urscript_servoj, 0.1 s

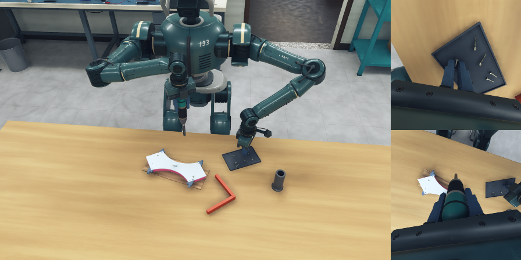R joints 97 18 -80 113 -78 99 -112, 332 -10 265, -1 0 -100, -48 88 1, 36. L joints 90 62 -125 124 -111 62 137, 328 263 15, 0 1 -100, 94 -35 0, 8. Torso joints 367. Base. Camera 1281 192 1123, -69 -11 -72, -12 99 -4
servoj([1.6994, 0.3103, -1.3931, 1.9695, -1.3641, 1.7208, -1.9519]) # right
rq_move(171) # right
servoj([1.5787, 1.0795, -2.1843, 2.1621, -1.9449, 1.0782, 2.3917]) # left
rq_move(235) # left
set_torso([0.367])
set_base([0.000, 0.000, 0.0000])

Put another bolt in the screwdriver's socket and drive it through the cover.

servoj([1.7017, 0.3095, -1.3907, 1.9680, -1.3610, 1.7230, -1.9517]) # right
rq_move(194) # right
servoj([1.5762, 1.0808, -2.1862, 2.1635, -1.9498, 1.0764, 2.3939]) # left
rq_move(228) # left
set_base([0.000, 0.000, 0.0001])
